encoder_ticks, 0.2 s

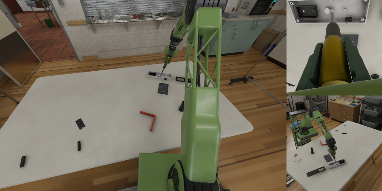R joints 3 45 82 13 59 -9, 952 6 189, -8 20 -98, -2 -98 -20, 35. Torso joints 587. Base. Head 2 48. Camera 19 197 746, 67 2 -74, 3 -100 0
2077,2556,2985,2192,2723,1944,35,587,0,0,2048,2070,2593

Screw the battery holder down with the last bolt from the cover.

2104,2546,3004,2156,2719,2089,1,587,0,0,2048,2070,2593
